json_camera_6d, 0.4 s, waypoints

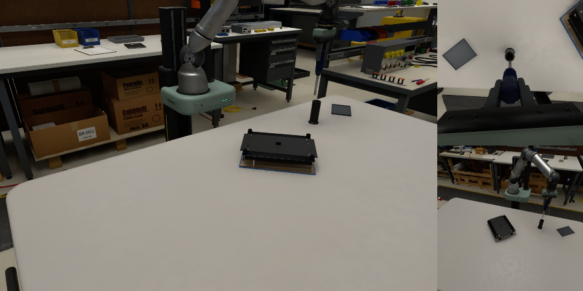R 446 -386 1352, -1 89 46, -73 31 -61, 29. Base. Camera 576, 1 -89 -46
{"arm": {"position": [0.446, -0.386, 1.352], "rotation": [0.686, 0.341, -0.643, -0.728, 0.311, -0.612], "gripper": 0.029}, "base": [0.000, 0.000, 0.000]}

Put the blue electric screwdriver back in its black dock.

{"arm": {"position": [0.449, -0.378, 1.351], "rotation": [0.685, 0.341, -0.644, -0.728, 0.310, -0.611], "gripper": 0.000}, "base": [0.000, 0.000, 0.000]}
